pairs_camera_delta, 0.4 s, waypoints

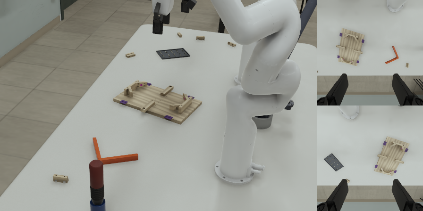R 114 -394 1719, -4 86 51, -24 49 -84, 89. L 9 -261 1411, -4 86 51, -24 49 -84, 89. Camera 896, 4 -86 -51

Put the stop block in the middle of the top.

R: position x=+0 y=-2 z=+3 rotation rx=+0.2 ry=+1.7 rz=+0.9 grip=-40
